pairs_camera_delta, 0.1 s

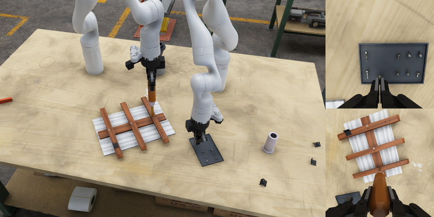R -45 -102 1207, 1 71 70, -10 -70 71, 30. L 144 129 1235, -1 70 71, 29 68 -67, 2. Camera 1014, 0 -70 -71

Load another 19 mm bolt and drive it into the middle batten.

R: position x=-1 y=+4 z=+6 rotation rx=+0.2 ry=-0.1 rz=+0.1 grip=-30 | L: position x=-3 y=+5 z=-28 rotation rx=+0.5 ry=+5.3 rz=+7.5 grip=-2
